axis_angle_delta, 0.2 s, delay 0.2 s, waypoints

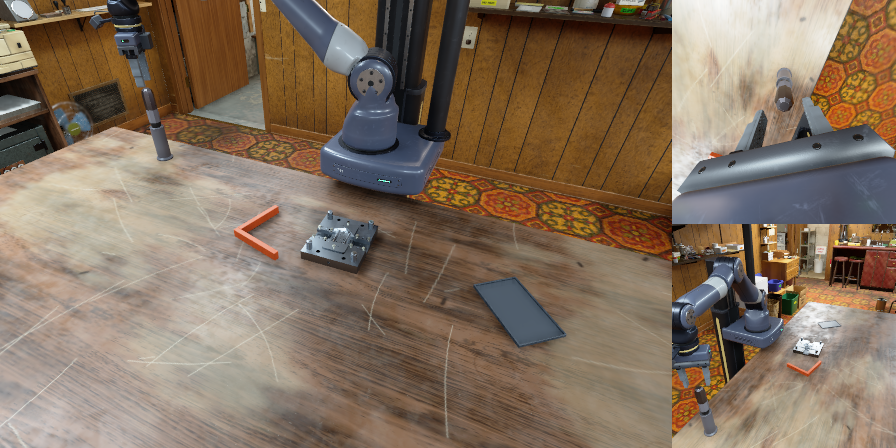R 215 -607 998, 0 0 -100, -84 -55 0, 54. Base. Camera 984 309 1318, -73 -32 -60, -41 91 2

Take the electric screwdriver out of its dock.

position: -0.2 0.2 -2.5; rotation: 0.04 0.83 0.55 1.2
base: 0.0 -0.1 0.0
